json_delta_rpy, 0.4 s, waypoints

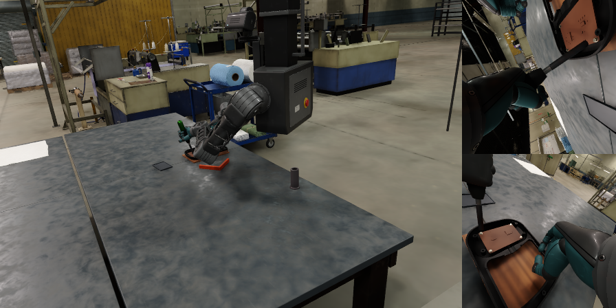R 607 -238 77, -1 18 -98, 100 6 0, 2, tips 18 35 106, 19 59 108, 6 44 74, -10 41 65. L 690 -17 145, 79 52 -32, -54 84 3, 0, tips 35 -64 103, 20 -38 67, 6 -37 66, -10 -35 60. Base. Camera -641 1418 772, 52 -78 -36, -85 -53 -8

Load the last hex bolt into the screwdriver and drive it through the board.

{"right": {"position": {"x": -0.2, "y": 0.0, "z": -0.4}, "thumb": {"thumb_x": -0.1, "thumb_y": 0.1, "thumb_z": 0.0}, "index": {"index_x": -0.2, "index_y": 0.3, "index_z": -0.1}, "middle": {"middle_x": -0.1, "middle_y": 0.1, "middle_z": 0.2}, "ring": {"ring_x": 0.0, "ring_y": 0.2, "ring_z": -0.1}}, "left": {"position": {"x": -20.2, "y": -12.6, "z": 29.1}, "rotation": {"roll": 6.2, "pitch": -9.6, "yaw": -0.3}, "thumb": {"thumb_x": -0.8, "thumb_y": -0.3, "thumb_z": 0.1}, "index": {"index_x": 1.5, "index_y": -8.8, "index_z": -9.8}, "middle": {"middle_x": 0.1, "middle_y": -9.9, "middle_z": -7.0}, "ring": {"ring_x": -0.4, "ring_y": -6.8, "ring_z": -6.3}}, "base": {"forward": 0.0, "left": 0.2, "turn_left": 0.0}}
